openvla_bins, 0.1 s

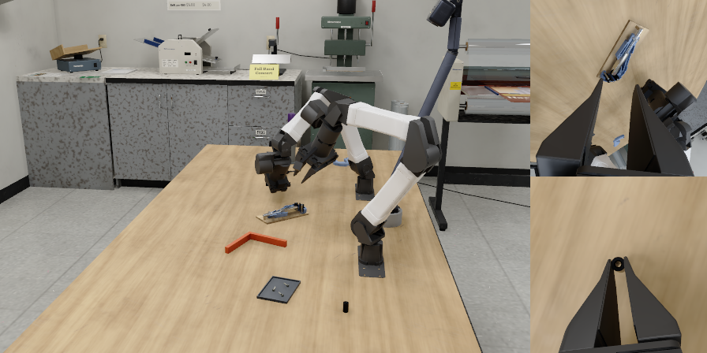R 10 11 2146, -22 54 81, 93 -14 34, 12. L 102 0 1654, -28 64 71, -68 -66 32, 30. Camera 693, 0 -95 -30

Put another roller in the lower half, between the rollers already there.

128 126 128 121 131 127 23 128 128 128 128 128 128 101
